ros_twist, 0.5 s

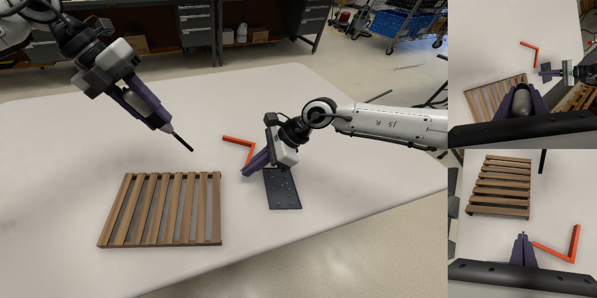R 471 -62 58, -1 52 -85, 100 -2 -2, 2. L 491 167 235, 0 -50 -87, 0 -87 50, 36. Base. Head 1 48. Camera 149 2 516, 67 2 -74, 2 -100 0

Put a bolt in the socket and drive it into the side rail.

right_twist: {linear: {x: 0.085, y: 0.164, z: 0.047}, angular: {x: 0.87, y: -0.03, z: 0.04}}
right_gripper: {position: 0.000}
left_twist: {linear: {x: 0.035, y: -0.031, z: -0.015}, angular: {x: -0.16, y: 0.01, z: 0.00}}
left_gripper: {position: 0.026}
cmd_vel: {linear: {x: 0.000, y: 0.000}, angular: {z: 0.000}}
head: {pan: 0.00, tilt: 0.00}
